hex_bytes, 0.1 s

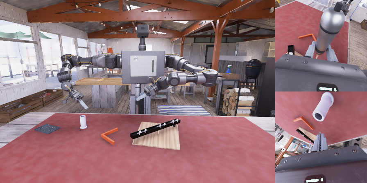R -384 384 1060, 66 73 -16, -35 49 80, 2. L -2 294 1004, -86 48 -15, -17 0 98, 35. Base. Camera 527, 0 24 97, 100 0 0

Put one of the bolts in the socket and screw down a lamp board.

7917AC8428527D6688FFF8338418457EB804806FED800800800
